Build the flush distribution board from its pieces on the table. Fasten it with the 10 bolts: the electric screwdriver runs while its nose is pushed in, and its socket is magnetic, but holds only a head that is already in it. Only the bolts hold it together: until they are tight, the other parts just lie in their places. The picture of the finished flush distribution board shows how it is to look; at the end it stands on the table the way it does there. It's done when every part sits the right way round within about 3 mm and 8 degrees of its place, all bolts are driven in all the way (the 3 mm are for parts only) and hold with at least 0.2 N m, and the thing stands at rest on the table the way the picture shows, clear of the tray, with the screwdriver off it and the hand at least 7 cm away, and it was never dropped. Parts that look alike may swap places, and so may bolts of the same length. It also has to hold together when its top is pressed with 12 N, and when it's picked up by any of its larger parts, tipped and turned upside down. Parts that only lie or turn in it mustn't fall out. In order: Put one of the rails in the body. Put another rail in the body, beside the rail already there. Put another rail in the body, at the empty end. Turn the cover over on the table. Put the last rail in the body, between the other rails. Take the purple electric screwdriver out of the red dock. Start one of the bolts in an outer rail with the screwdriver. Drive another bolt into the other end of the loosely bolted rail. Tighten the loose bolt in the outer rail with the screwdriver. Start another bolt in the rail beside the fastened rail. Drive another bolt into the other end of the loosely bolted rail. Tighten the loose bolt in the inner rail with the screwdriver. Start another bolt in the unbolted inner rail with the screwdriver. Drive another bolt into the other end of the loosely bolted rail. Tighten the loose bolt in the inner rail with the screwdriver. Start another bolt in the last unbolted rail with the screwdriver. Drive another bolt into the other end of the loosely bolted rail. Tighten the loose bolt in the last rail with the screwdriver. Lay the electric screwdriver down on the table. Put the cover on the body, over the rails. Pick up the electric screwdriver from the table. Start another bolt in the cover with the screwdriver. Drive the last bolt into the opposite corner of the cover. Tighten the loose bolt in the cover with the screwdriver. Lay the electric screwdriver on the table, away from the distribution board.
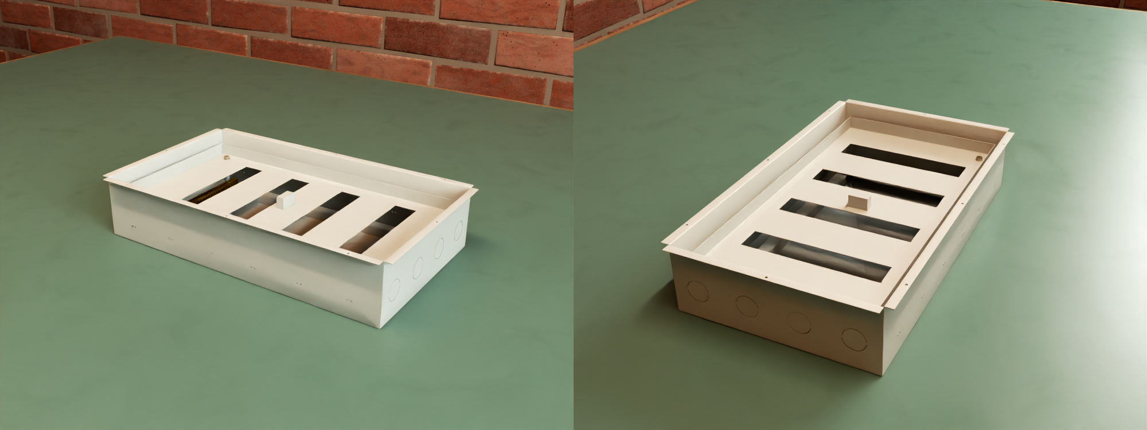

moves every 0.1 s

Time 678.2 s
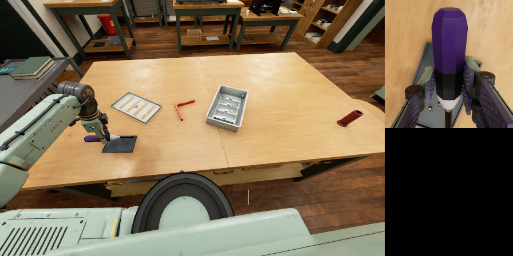C553 R397630334483598493464500593030e409567248 E492554

R504500502
R504500502
R504500503501500499500
R503500504
R503500504501501499500
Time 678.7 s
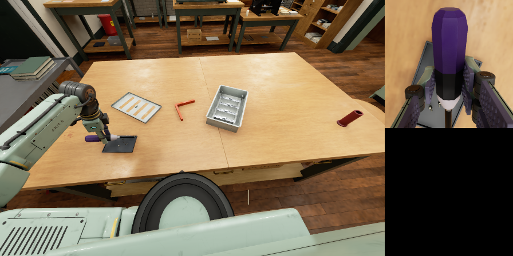C553 R398630334482598493465500594030e409567248 E492554

R503501505501501499500
R502501505501501499500
R502501504501502499500
R503500505
R503500505501502500500
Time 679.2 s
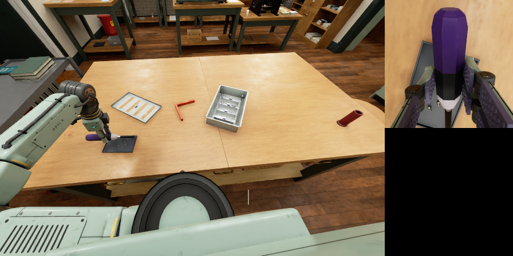C553 R398631335483598494468501595030e409567249 E492554

R503500505
R503501505501501499500
R502501504501501499500
hold
hold
